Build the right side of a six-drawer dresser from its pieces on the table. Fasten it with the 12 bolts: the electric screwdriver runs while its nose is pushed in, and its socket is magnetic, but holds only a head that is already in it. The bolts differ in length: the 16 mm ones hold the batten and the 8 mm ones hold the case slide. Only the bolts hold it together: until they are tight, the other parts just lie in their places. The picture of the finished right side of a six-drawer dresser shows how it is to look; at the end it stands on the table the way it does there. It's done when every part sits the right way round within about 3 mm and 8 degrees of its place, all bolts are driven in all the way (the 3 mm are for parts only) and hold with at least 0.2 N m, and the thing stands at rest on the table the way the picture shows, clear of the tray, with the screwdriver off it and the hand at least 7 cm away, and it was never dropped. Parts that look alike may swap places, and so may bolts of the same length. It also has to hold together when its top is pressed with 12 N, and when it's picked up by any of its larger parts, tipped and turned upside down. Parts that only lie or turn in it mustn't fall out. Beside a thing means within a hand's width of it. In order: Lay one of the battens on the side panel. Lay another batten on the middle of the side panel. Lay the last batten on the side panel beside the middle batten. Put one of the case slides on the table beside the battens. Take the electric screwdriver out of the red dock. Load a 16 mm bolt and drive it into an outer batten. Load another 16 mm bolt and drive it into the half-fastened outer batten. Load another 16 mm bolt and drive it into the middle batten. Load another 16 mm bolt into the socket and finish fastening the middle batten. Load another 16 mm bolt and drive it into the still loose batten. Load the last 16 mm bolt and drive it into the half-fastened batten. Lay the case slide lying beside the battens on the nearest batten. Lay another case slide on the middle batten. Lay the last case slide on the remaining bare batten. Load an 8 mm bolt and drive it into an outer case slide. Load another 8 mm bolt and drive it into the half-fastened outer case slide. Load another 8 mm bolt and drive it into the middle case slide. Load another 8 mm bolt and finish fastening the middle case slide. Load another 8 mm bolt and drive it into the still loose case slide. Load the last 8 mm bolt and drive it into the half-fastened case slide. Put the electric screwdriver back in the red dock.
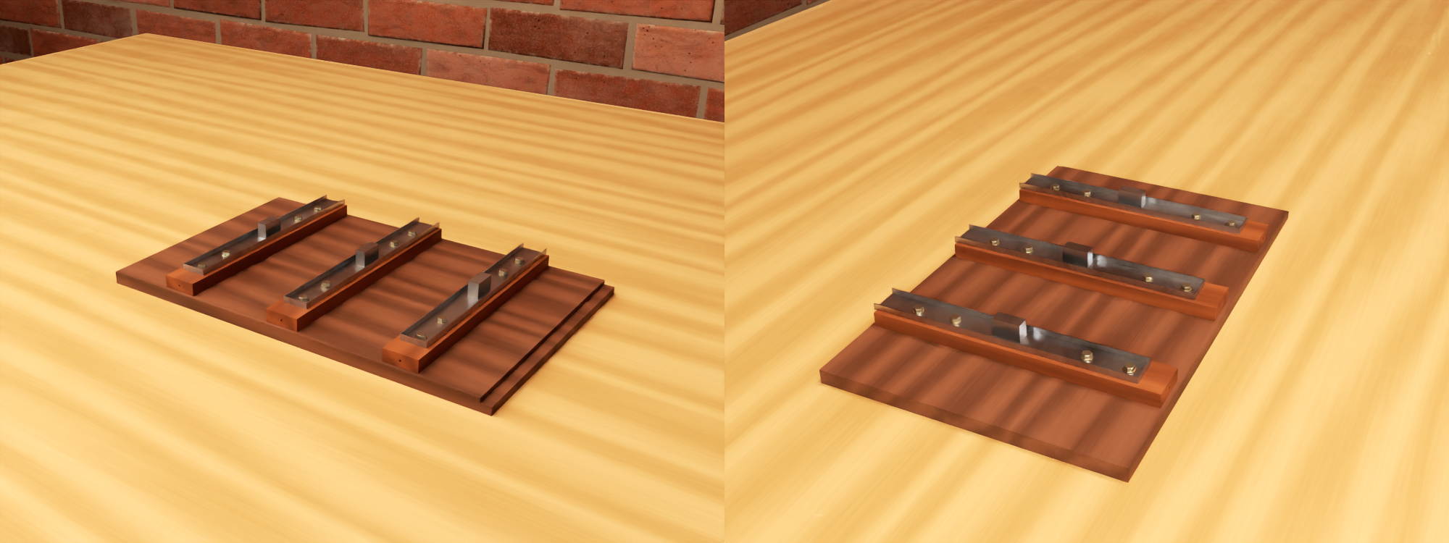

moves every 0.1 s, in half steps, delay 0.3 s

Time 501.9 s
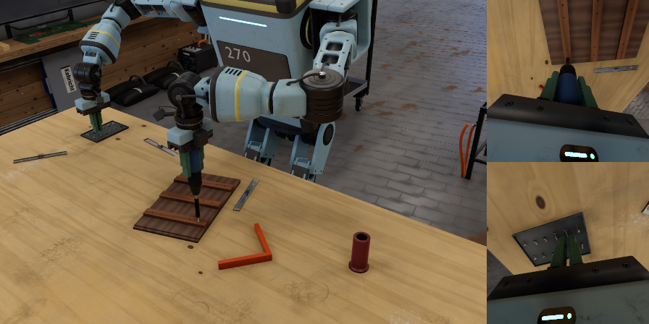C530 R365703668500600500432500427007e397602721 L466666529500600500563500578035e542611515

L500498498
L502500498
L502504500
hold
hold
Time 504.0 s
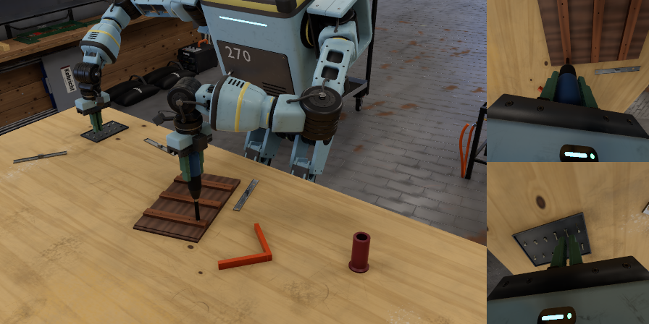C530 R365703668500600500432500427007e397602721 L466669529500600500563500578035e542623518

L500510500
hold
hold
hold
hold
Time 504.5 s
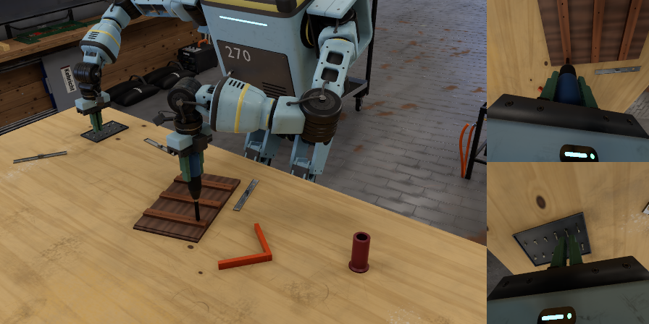C530 R365703668500600500432500427007e397602721 L466669529500600500563500578035e541624519

hold
hold
hold
L500510498
hold
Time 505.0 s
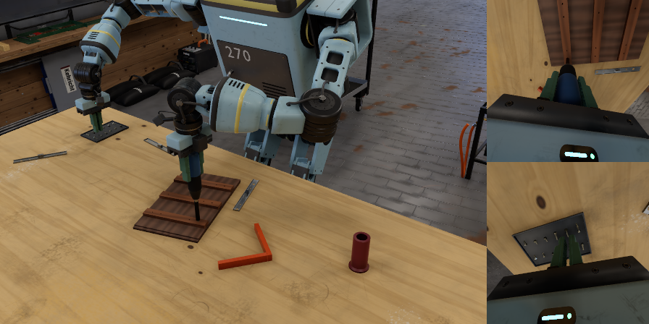C530 R365703668500600500432500427007e397602721 L466669529500600500563500578035e541624519

L500508500
hold
L500508500
hold
hold
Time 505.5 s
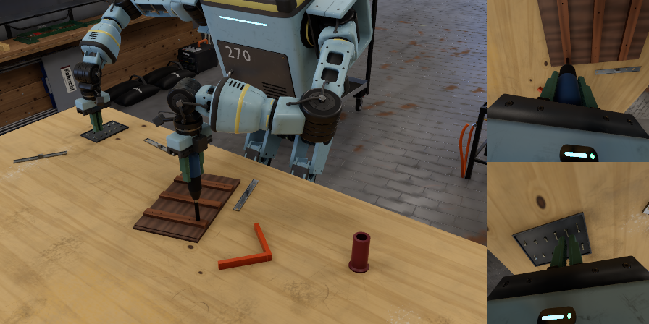C530 R365703668500600500432500427007e397602721 L466670529500600500563500578035e541625519

L500510498
hold
hold
L500508500
hold
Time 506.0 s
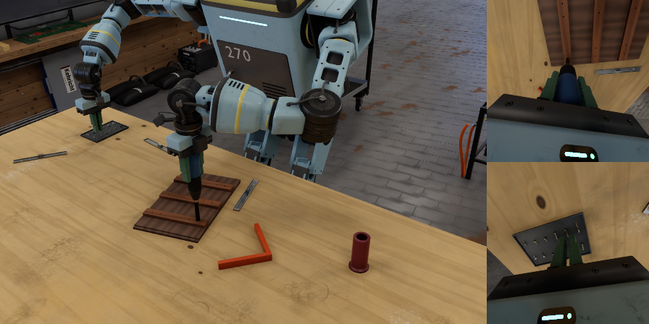C530 R365703668500600500432500427007e397602721 L466670529500600500563500578035e542625519

hold
L500510500
hold
hold
hold
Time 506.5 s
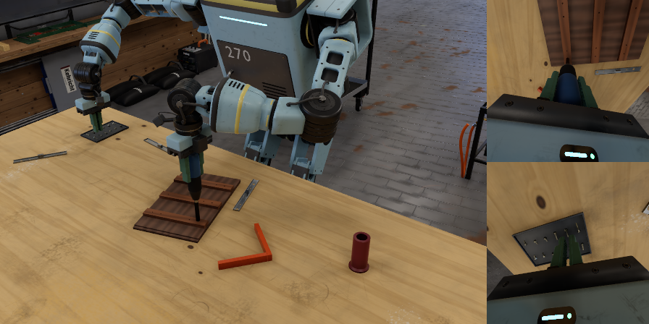C530 R365703668500600500432500427007e397602721 L466670529500600500563500578035e542625519

hold
hold
hold
hold
L500510498
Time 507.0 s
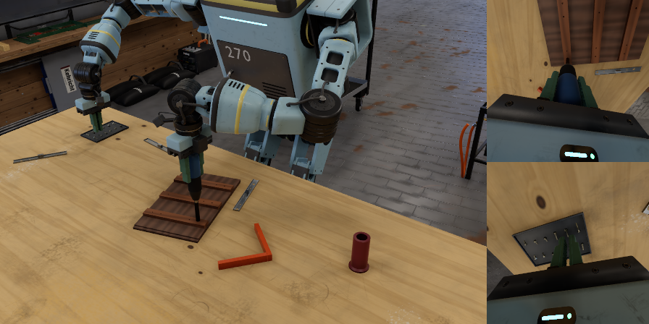C530 R365703668500600500432500427007e397602721 L466670529500600500563500578035e542625519

hold
hold
L500508500
hold
L500510500
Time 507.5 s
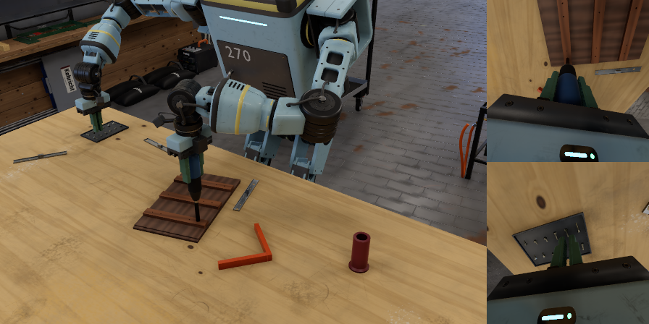C530 R365703668500600500432500427007e397602721 L466670529500600500563500578035e542625519

hold
hold
hold
hold
hold
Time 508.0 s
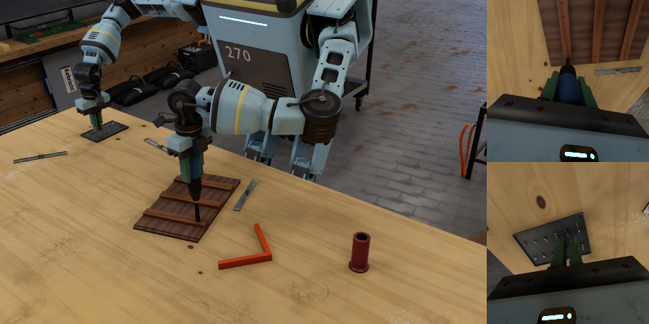C530 R365703668500600500432500427007e397602721 L466670529500600500563500578035e542625519

L500510500
hold
hold
hold
R500504500500502500500
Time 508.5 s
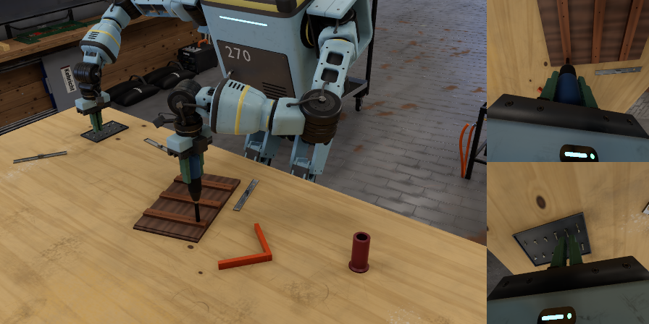C530 R365703668500600500432500427007e397602721 L466671529500600500563500578035e542625519

R500508500 L500510498
R500510500500502498500
R500508500500502498500
R502508500500502500500 L500510500
R502508498
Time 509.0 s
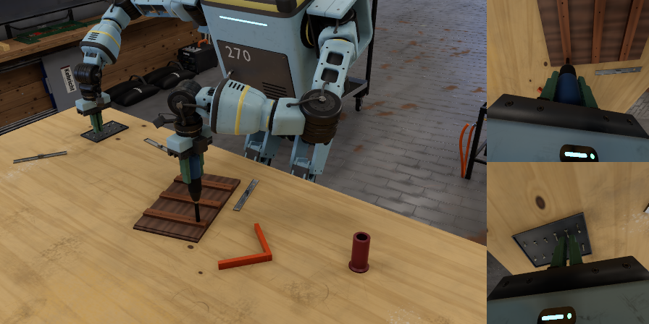C530 R365705668500600500431500428007e397603720 L466671529500600500563500578035e542625519

R500508498
R498508498
R498508500
R500506500
R500504500
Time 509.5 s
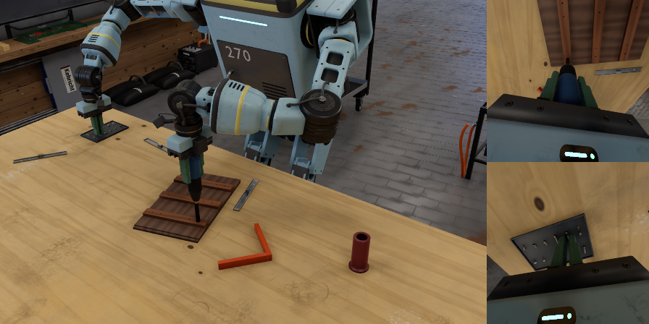C530 R366707668500600500430500428007e397604720 L466671529500600500563500578035e542625519

R500504498
R500504498
R500506500
hold
R500500500
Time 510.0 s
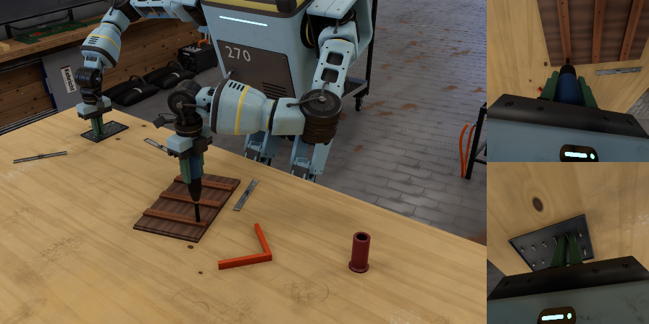C530 R366708668500600500431500428007e396604719 L466671529500600500563500578035e542625519

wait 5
R500500500500500500493
hold
hold
hold
hold
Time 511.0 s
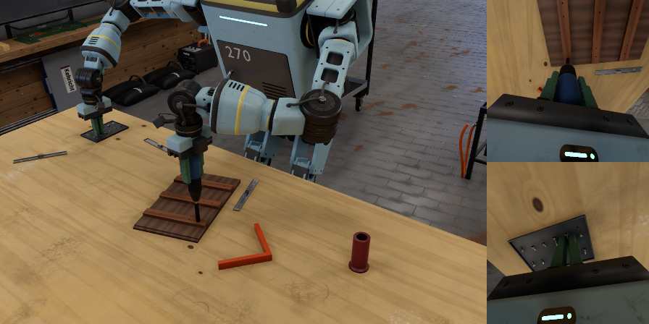C530 R366708668500600500430500428002e396604719 L466671529500600500563500578035e542625519

R498498500
R498490500
R500482498
R500476498
R498478500
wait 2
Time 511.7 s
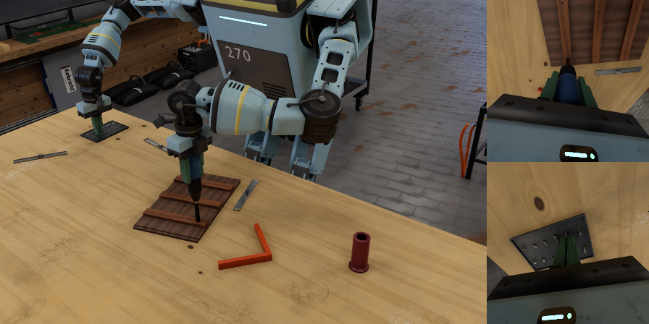C530 R366705668500600500431500428002e397603721 L466671529500600500563500578035e542625519

hold
hold
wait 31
R500496496
R504492494500500498500
R512488482498500496500
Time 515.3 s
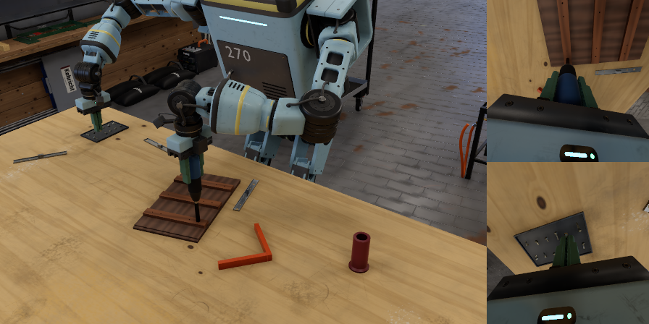C530 R366703668500600500430500428002e397602721 L466671529500600500563500578035e542625519

R522486466498498494500
R537488449496496492500
R549492435494494490500
R557498425494494488500
R559500421494494486500
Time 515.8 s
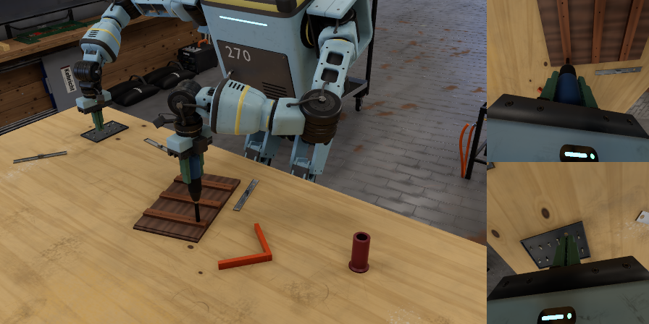C530 R371700661504600498431501427002e397603720 L466671529500600500563500578035e542625519

R559500421494494486500
R557500423494494486500
R559500423492494488500
R559500421492494488500
R559500421492494488500e485528448
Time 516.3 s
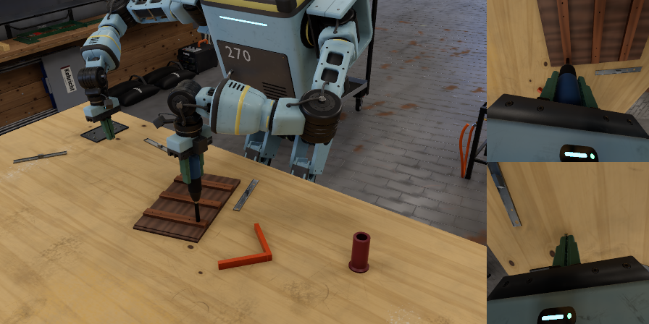C530 R386700640516598493436505423002e392610711 L466671529500600500563500578035e542625519

R559500421492494486500
R559500421492494486500
R559500421492494488500
R559502423492494488500
R559500423492494488500
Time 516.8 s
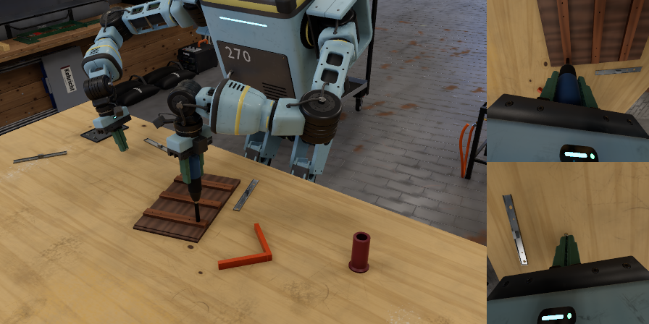C530 R401699620527595488441506419002e389617700 L466671529500600500563500578035e541625519

R557500425492494488500
R557500427492494488500
R555500427492494488500e507524438
R555498423490494488500
R553498421490494488500
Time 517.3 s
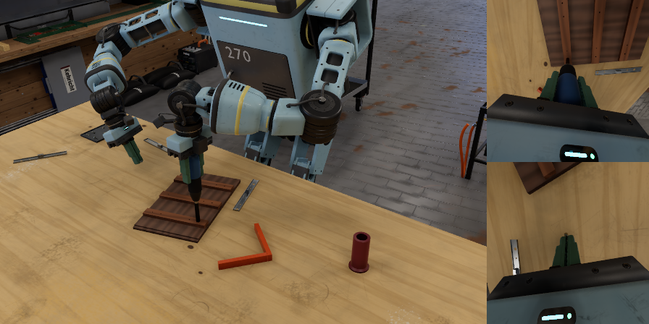C530 R418700597540590483447507415002e389628680 L466671529500600500563500578035e542625519

R555500421490496488500
R555500421490496488500
R555500423492494488500
R555500423492494490500
R557498421490496490500
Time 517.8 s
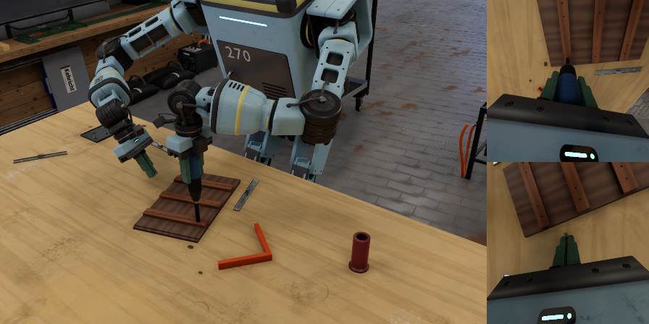C530 R433699576551583477453505412002e393636662 L466671529500600500563500578035e542625519

R559498423490496488500
R557502423490496488500
R551506431490496490500
R543512441492498492500
R531518458494498494500
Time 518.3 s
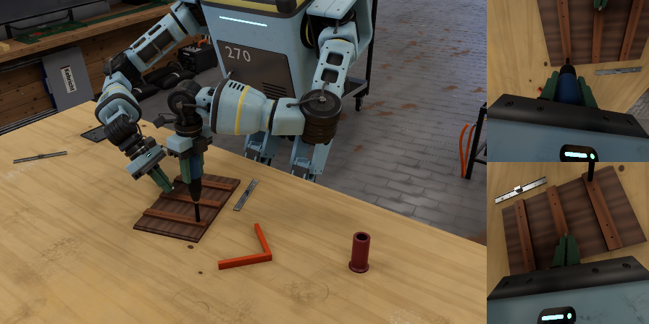C530 R448699554561575474458503409002e403642643 L466671529500600500563500578035e542625519

R518522476
R508522490
R502520498
R498516498 L500508500
R498510498 L500506500
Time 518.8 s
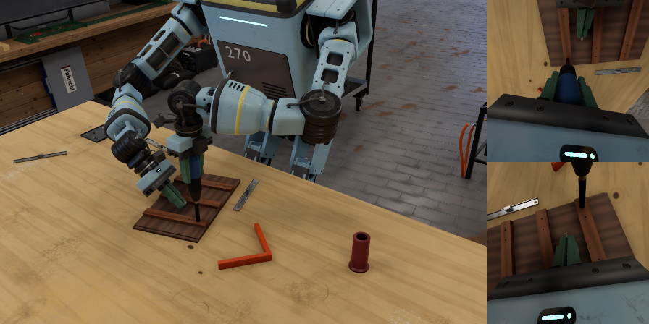C530 R455704544565571472460501409002e411646634 L466671529500600500563500578035e542625519

L498502498
L498498498
L498494498
L498490498
L498488498
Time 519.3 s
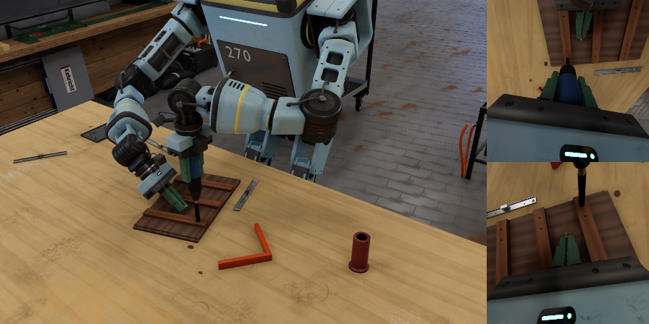C530 R455705544565570471460500409002e412647634 L466670529500600500563500578035e541625519

L498486498
hold
hold
L500498498
hold
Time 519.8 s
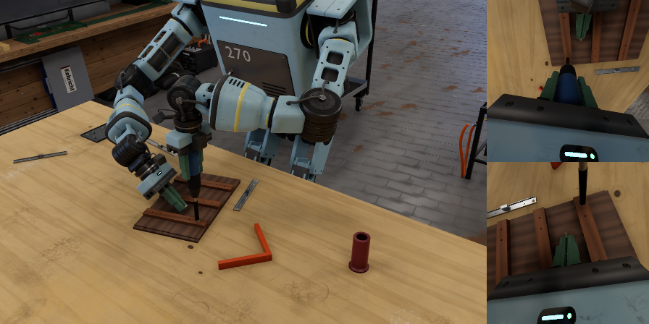C530 R455705544565570472460500408002e412647634 L466668529500600500563500578035e541624518

hold
hold
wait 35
R500506500 L500492500
R500498500500502500500 L500482502
R500488502498500498500 L496470510500504500500
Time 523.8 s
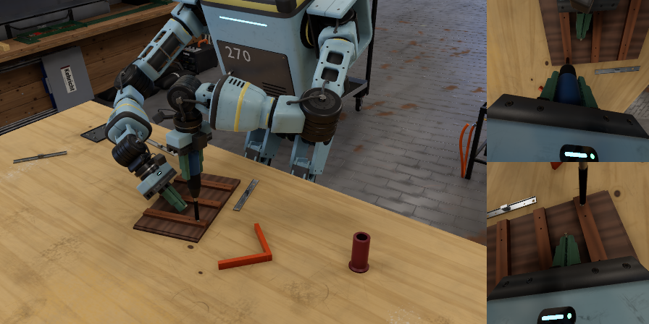C530 R455705544565570472460500408002e412647634 L466668529500600500563500578035e541624518

R500474506496500492500 L488458524500512500500
R498468514494500486500 L477450542500520500500e470456498
R496470520490500478500 L469448558500530500500e458446499
R494474522488500472500 L465450567500536500500e452444505
R496480526488500470500 L463456575500538500500
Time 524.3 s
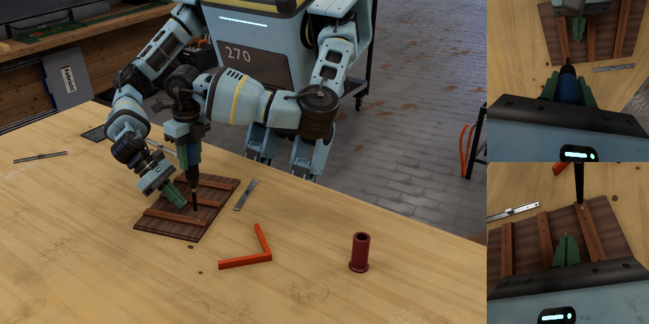C530 R455700546569566469459500409002e410647637 L463659534500600500569500572035e537619518

R494480528488500468500 L461454577500540500500e442460519
R494484530486500468500 L465458575500540500500e444450519
R492482528486500470500 L469464566500534500500e452454519
R494482526486500470500 L475476556502528500500
R494482524488500472500 L483488538502520500500
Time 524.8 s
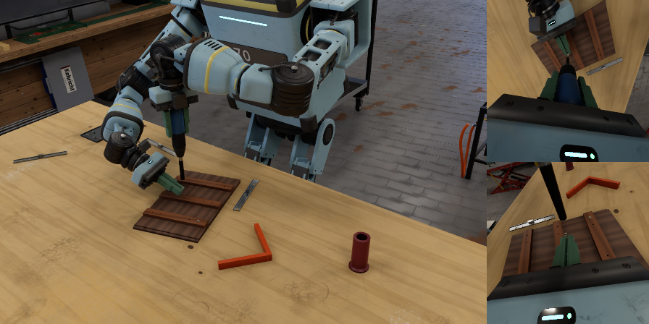C530 R454695552582544464459501409002e410652646 L455648552500600500589500546035e526609521

R494484522490500476500 L490498518500510500500
R494488516492498482500 L496502506
R496492510496498488500 L500504502
R500492504498500492500
hold
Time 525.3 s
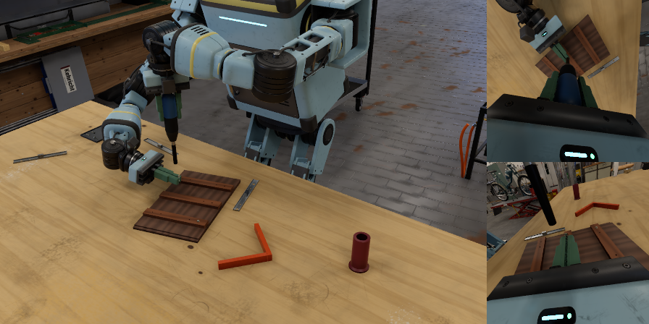C530 R452690559590516460459500409002e413659654 L450645563500600500596500528035e516603526

hold
hold
R500500500
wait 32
R500498502
R498492506498500502500
R496488508
R496484512
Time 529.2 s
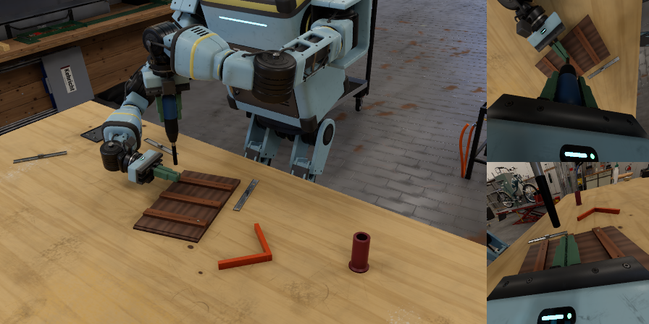C530 R452688559591512460459501409002e414659654 L450645563500600500596500528035e516603526

R498482512
R496486508
R498488504
R500490502
R500492500
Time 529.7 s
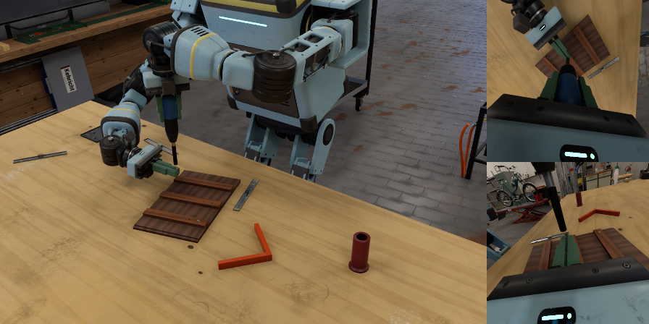C530 R451685562591513460459499409002e412658658 L450645563500600500596500528035e516603526

R500494500
R500494500
R498496498
R498496496
hold
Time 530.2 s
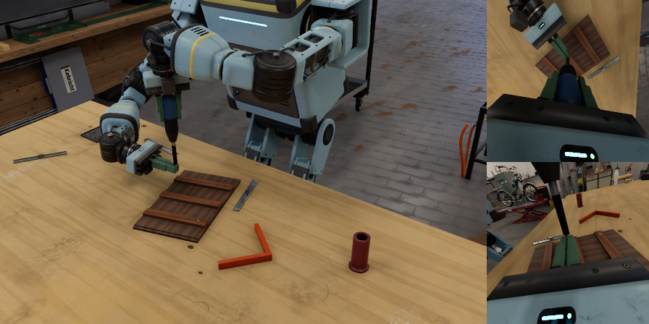C530 R451683562591513460459500409002e411658659 L450645563500600500596500528035e516603526

R502496500
R504498502
R502498504
R500498504
R498498502
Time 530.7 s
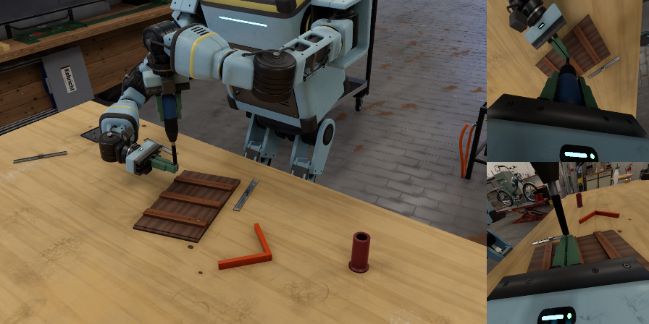C530 R450683562591514460460499409002e411658658 L450645562500600500596500528035e516603526

R496498500
R496498498
R498498496
R500496496 L502500500500490500500
R502498498 L502500500500466500500
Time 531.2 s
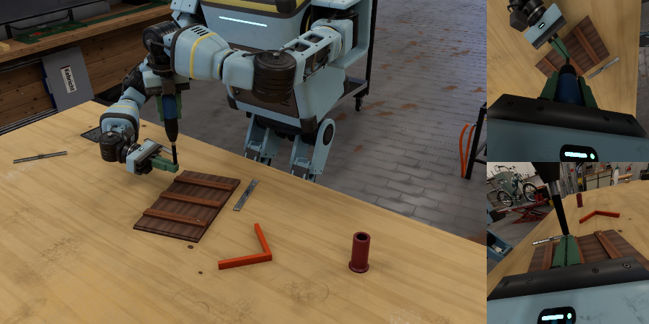C530 R450683562591513460460499409002e411658659 L450645563500600501596500528035e516603526

R502498500 L500500500500444500500
L500502502502436500500
L498500500502436500500e500500500
L500500500500436500500
L500500500500436500500
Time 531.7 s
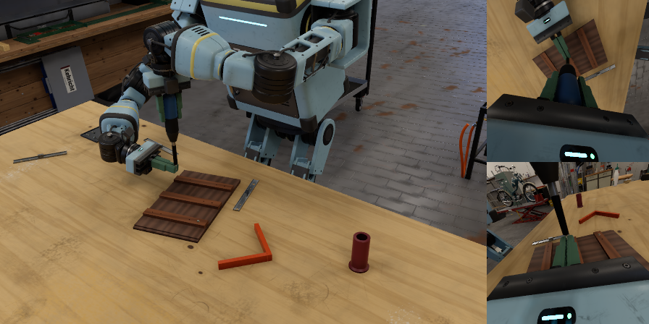C530 R450683562591513460460499409001e411658658 L450645562500600500583500555035e516604526

L500500500500436500500
L500498500500436500500
L500498500500436500500e500490500
L500498500502446500500e502472496
L500498500502470500500
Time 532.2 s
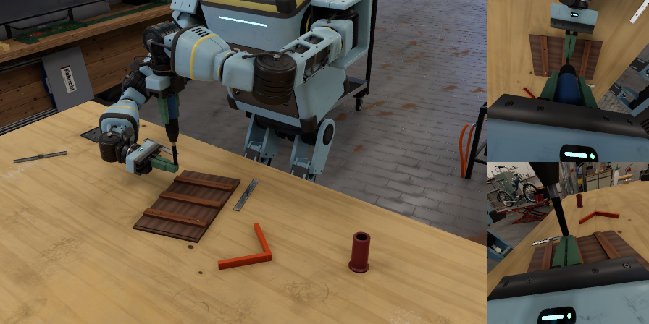C530 R450683562591513460460499409001e411658658 L450645562500600500537501593035e516604526

hold
hold
hold
hold
hold
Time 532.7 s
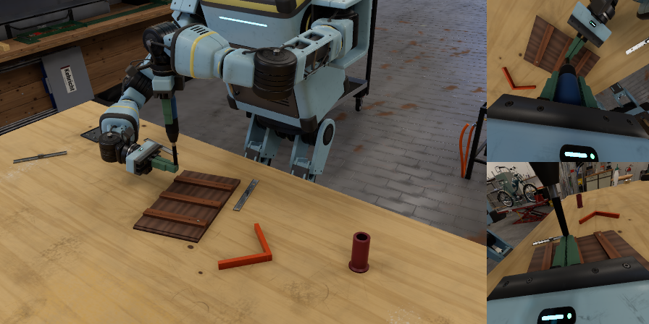C530 R450683562591513460460499409001e411658658 L450645562500600500506500600035e517601525

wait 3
R500498500
L500496502500516500500
L500498502500540500500
R500498500 L500498502502552500500
L502498502502554498500
L502498502500556500500e502494500
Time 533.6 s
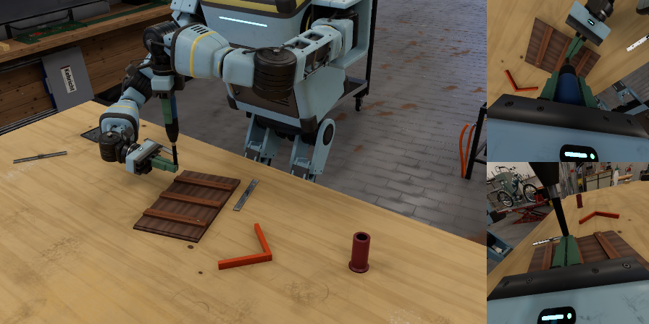C530 R450682562591513460459499409002e411658658 L450645562500600499520501598035e516601525

L502498502500556500500
L502498500502538498500
L500502500502514498500
hold
L500498502
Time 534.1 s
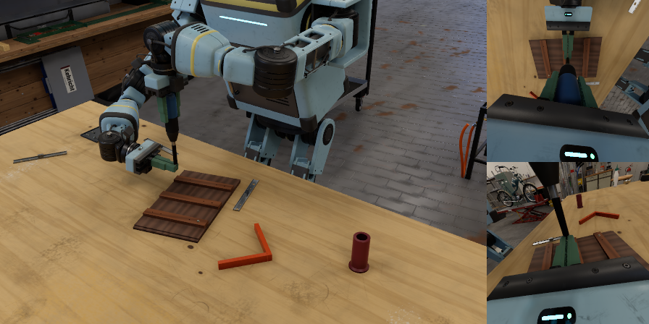C530 R450682562591513460460499409002e411657658 L450645562499600499562501579035e517600525

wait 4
R500500500
R500502500
R500504500
R500504500
hold
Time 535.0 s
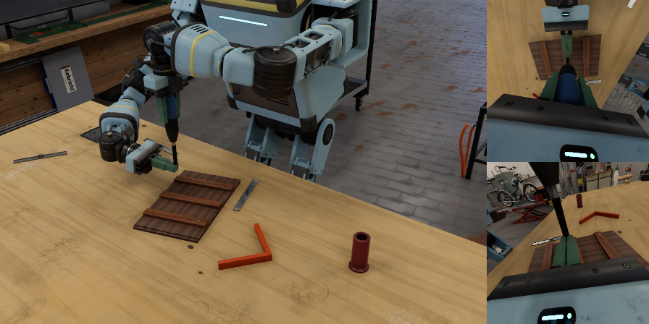C530 R450682562591513460460499409001e411657658 L450645562500600500564501577035e517600526

hold
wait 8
R500500500
L502496500502488500500
R500498500500500500514 L502496500502470500500
R500500500500500500507 L500496500500470500500
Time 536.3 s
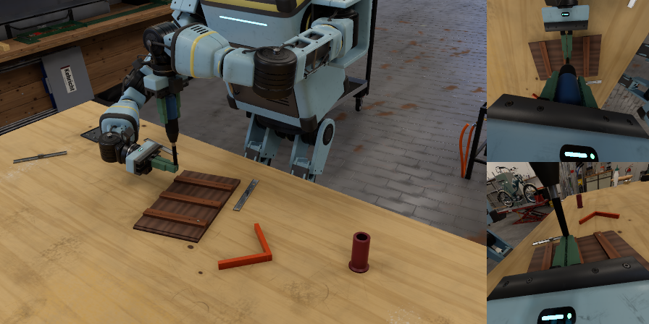C530 R450683562591513460460499409002e411658658 L450645562500600500564501577035e517601525

L500498500500484498500
hold
L500498500500500500500
R498502502
R494504504
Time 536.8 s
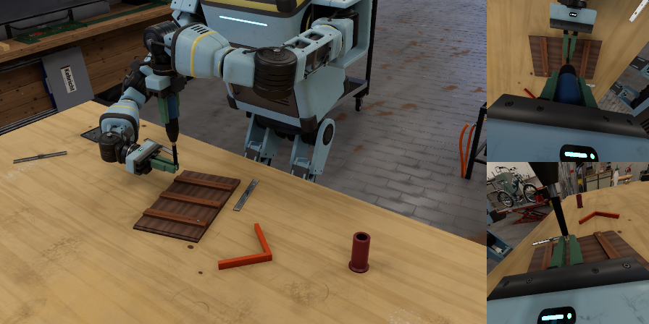C530 R450683562591513460460499409008e411658658 L450645562500600500549500587035e517601526

R484504510502500502500
R470502520
R455504535504500506500 L496502496500502500500
R445510549510500512500e463474543 L490506488
R443512563514502518500 L480514476500506500500
